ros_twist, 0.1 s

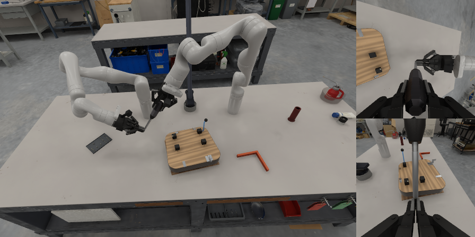R 400 -306 221, 0 82 -57, 100 0 0, 2. L 399 -184 380, 1 -52 -85, 0 -85 52, 30. Camera 1043 -77 929, -71 -2 -71, 2 100 -5

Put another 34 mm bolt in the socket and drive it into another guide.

right_twist: {linear: {x: -0.002, y: 0.012, z: 0.024}, angular: {x: 0.00, y: 0.00, z: 0.00}}
right_gripper: {position: 0.000}
left_twist: {linear: {x: 0.000, y: 0.000, z: 0.000}, angular: {x: 0.00, y: 0.00, z: 0.00}}
left_gripper: {position: 0.020}
